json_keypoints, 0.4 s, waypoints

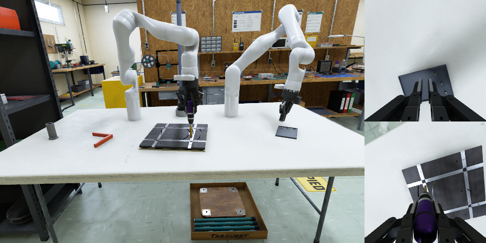R 466 52 177, 0 -1 -100, -42 -91 0, 31. L 346 542 80, 0 -17 -99, -70 70 -12, 11. Camera 1373 41 430, -94 -3 -33, -2 100 -4
{"right": {"points": [465.4, 52.6, 296.6, 476.4, 75.1, 176.5, 455.3, 28.9, 176.7]}, "left": {"points": [346.1, 562.7, 198.6, 334.9, 553.1, 78.5, 356.7, 531.3, 82.2]}}

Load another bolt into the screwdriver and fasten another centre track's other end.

{"right": {"points": [465.2, 52.7, 297.0, 474.2, 70.8, 176.9, 457.1, 33.4, 177.0]}, "left": {"points": [345.8, 590.4, 172.4, 336.4, 602.1, 52.3, 355.6, 577.7, 52.5]}}
